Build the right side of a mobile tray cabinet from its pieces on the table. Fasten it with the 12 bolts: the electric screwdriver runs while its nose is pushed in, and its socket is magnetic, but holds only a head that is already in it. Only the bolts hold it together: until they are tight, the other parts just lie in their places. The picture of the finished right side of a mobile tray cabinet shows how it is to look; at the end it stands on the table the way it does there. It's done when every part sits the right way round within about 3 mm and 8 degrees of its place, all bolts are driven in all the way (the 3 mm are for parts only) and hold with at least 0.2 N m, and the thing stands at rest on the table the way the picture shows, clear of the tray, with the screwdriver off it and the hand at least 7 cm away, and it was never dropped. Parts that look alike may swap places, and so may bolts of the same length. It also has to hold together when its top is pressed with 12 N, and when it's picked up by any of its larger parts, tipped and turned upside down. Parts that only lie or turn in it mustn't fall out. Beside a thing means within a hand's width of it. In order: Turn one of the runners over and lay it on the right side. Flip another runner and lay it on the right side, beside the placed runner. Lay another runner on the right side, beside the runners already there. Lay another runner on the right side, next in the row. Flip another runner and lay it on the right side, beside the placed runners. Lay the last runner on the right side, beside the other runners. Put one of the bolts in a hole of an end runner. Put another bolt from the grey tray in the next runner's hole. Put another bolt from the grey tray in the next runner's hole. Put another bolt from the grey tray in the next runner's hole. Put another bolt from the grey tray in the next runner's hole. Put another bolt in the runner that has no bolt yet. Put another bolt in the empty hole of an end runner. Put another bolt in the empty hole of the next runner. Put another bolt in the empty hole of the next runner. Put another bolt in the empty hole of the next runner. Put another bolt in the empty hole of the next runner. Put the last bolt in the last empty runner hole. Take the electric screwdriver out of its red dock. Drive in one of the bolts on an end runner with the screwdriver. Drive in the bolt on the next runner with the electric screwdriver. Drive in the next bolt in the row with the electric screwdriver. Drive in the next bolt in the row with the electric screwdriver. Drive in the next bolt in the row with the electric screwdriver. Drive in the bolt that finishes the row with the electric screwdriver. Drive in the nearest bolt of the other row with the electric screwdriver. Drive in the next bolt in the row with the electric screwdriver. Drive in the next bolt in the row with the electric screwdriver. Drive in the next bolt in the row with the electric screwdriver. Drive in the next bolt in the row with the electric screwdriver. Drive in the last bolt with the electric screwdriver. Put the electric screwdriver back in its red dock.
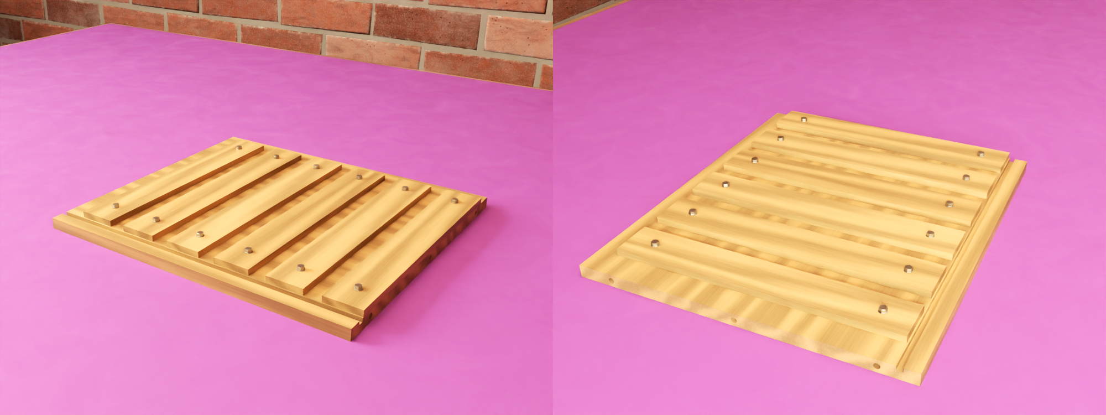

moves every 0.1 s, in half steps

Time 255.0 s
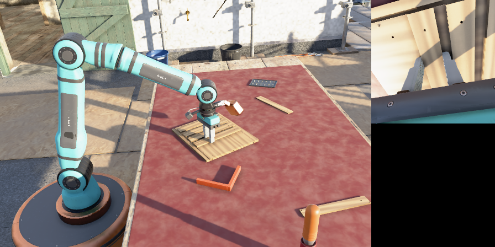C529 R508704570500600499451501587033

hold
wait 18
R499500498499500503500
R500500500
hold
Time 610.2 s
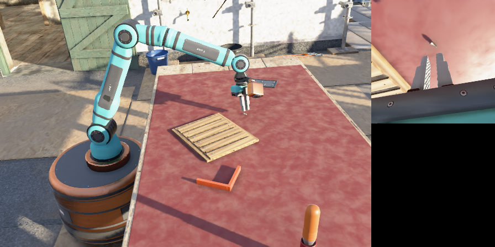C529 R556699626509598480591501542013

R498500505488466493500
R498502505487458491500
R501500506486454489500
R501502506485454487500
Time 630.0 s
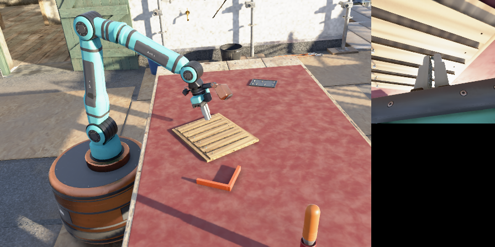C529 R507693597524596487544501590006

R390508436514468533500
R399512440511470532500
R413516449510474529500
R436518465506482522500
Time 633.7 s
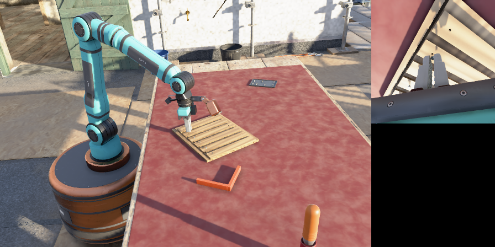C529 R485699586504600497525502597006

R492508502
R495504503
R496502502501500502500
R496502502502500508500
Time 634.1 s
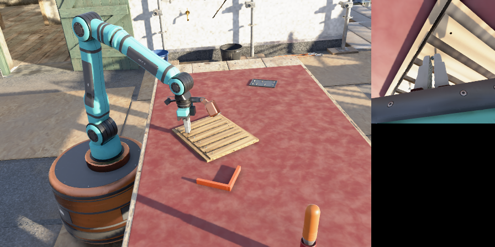C529 R484700586504600497525501597006

R496502502504500518500
R496504502508500530500
R499504503510500539500
R501504502512500547500
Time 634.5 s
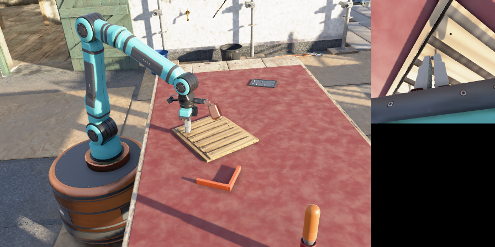C529 R484700586492600501525501597006

R504504500513500549500
R504506498513500549500
R504506498512500543500
R502506499509500531500
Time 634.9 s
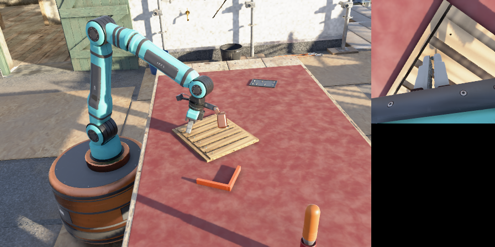C529 R485700586466594507525502597006

R503508501506500517500
hold
R499506503501500502500
hold
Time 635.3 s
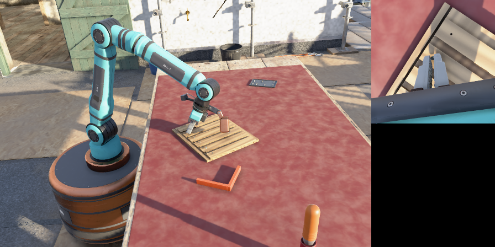C529 R485701585458590509525501597006

hold
R500506504
hold
hold
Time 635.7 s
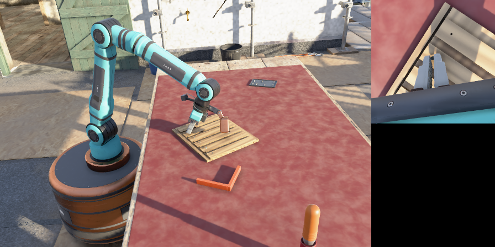C529 R485701585458590509525502597006

hold
hold
hold
hold
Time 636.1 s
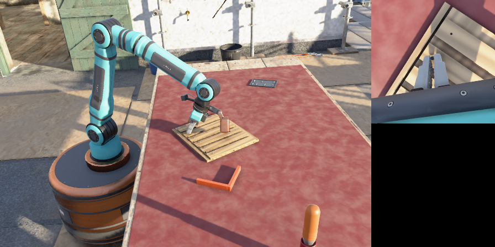C529 R485701585458590509525502597006

hold
hold
hold
hold
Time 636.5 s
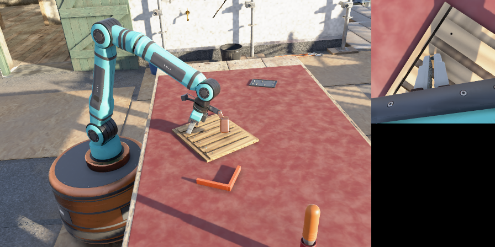C529 R485701585458590509525502597006

hold
hold
hold
hold
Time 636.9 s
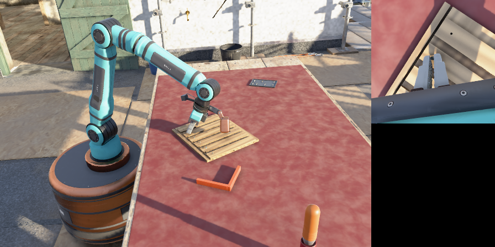C529 R485701585458590509525502597006

hold
hold
hold
hold
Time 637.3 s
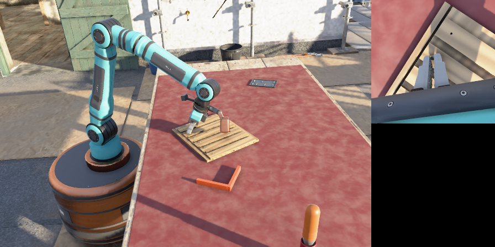C529 R485701585458590509525502597006

hold
hold
hold
hold
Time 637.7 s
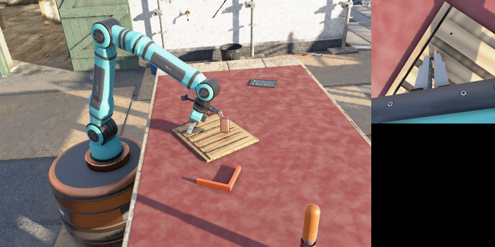C529 R485701585458590509525502597006

hold
hold
hold
hold
hold
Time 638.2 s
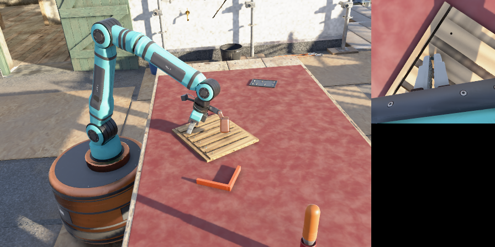C529 R485701585458590509525502597006

hold
hold
hold
hold
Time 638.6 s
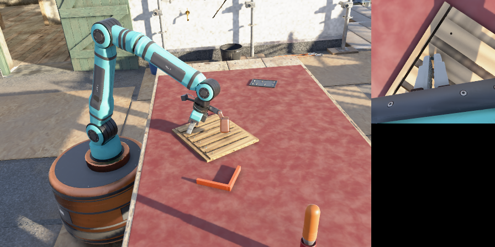C529 R485701585458590509525502597006

R497502504
hold
R496500502
hold
R499502503
R497502504
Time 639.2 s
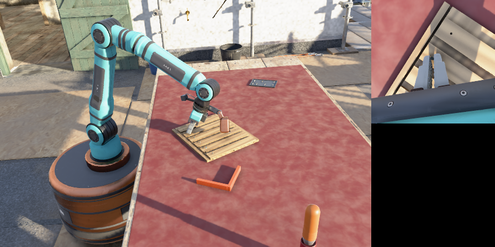C529 R485701585459591509525501597006

hold
R501500502
hold
R498500501
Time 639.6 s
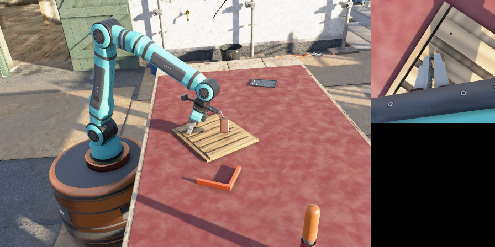C529 R485701585458590509525502597006

R497502499
R496502502
R495500503
R496500504
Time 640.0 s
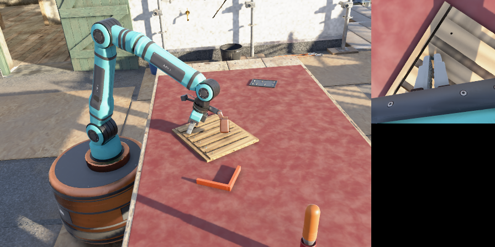C529 R485701585459591509525501597006

R499500503
R501500502500502500500
R503502501
hold
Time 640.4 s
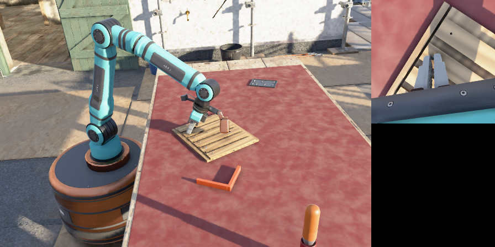C529 R485701585458590510526501597006

R501502502499502498500
R499502503499502498500
R498502505
R501500506
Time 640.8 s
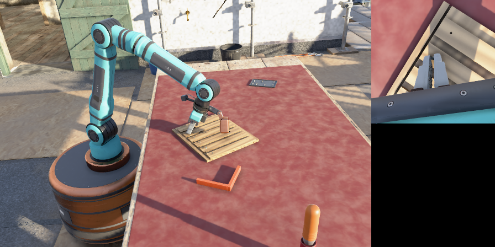C529 R485701585459590510527502596006

R502500508
hold
R502502504
R500500500
R501500497
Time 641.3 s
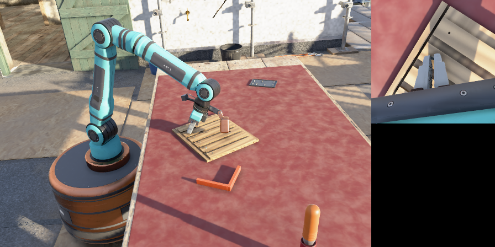C529 R486701586458590510527501596006

R500500496
hold
R496502496
hold
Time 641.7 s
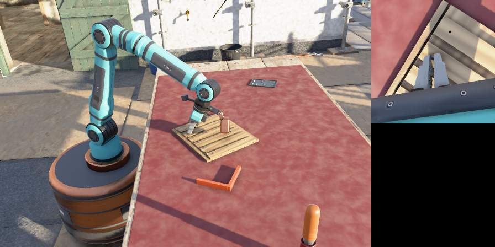C529 R486701585459590510527501596006

R495500498
R496500502
R497500504498502501500
R500500504500504500500
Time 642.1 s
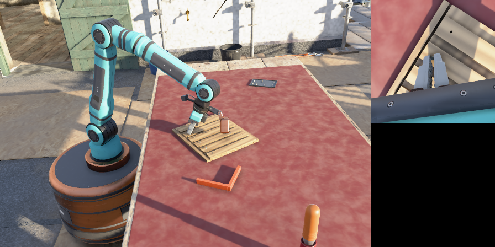C529 R486701585459591510527501596006

R500500504500506500500
hold
R497502504
R495500503
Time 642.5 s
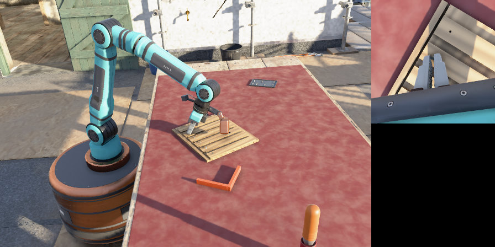C529 R486701585459590511529501596006

R493500504
hold
R492500506
R494502505
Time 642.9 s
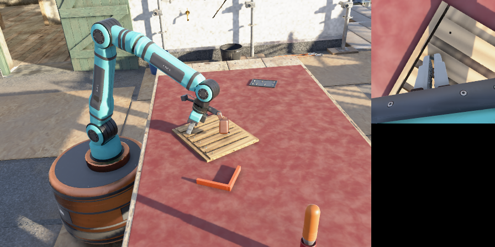C529 R485701585459591511530501596006

hold
R496500506
hold
R499500507
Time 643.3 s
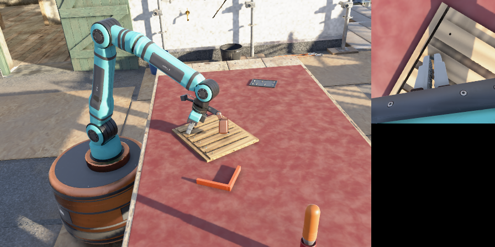C529 R485701585459591511530501596006

R501502506
R504502507
hold
R504500504
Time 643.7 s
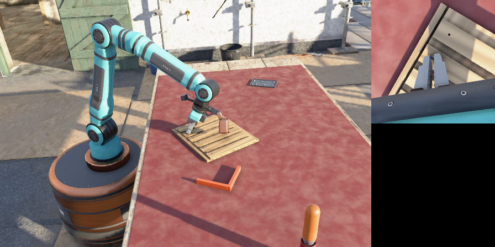C529 R485701586459590511529501596006

R506500504
hold
hold
R503500501
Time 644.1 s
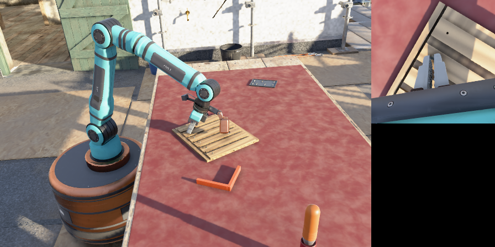C529 R486701586459590511529501596006

R502500499
R503500496
hold
hold
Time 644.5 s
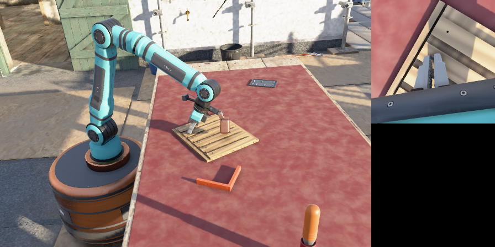C529 R486701586459590512530501596006

R498500496
hold
R497500495
R496500497
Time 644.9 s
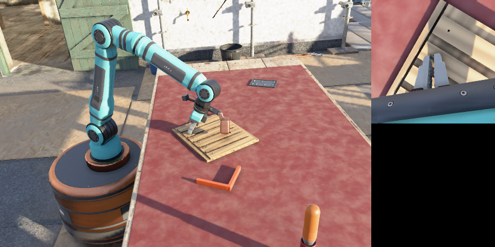C529 R486701585459590512530501596006

R495500498
R495500498
R495500498
R493500499
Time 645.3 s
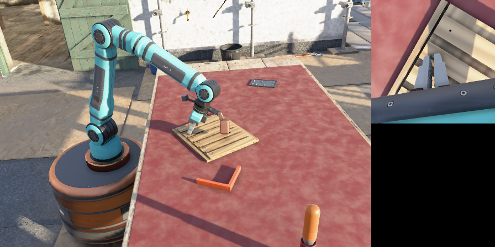C529 R486701585459591512530501595006

hold
R492500502
R493500504
hold
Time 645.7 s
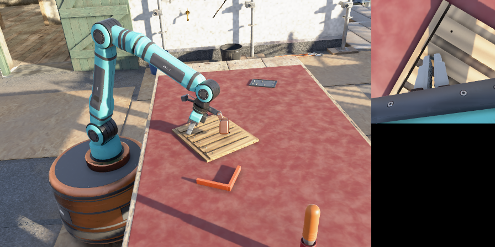C529 R485701584459591512530501595006

R494500505
hold
R494500505
R496502504
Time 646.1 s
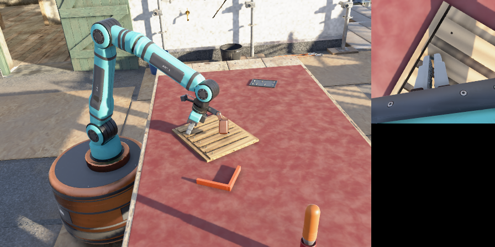C529 R485701585459591511530501596006

R496502506
R496500506
R497500508
hold
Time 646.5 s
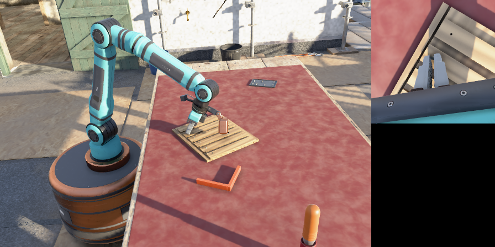C529 R484701585459591511530501596006

R499502507
R499500507
hold
R502500508
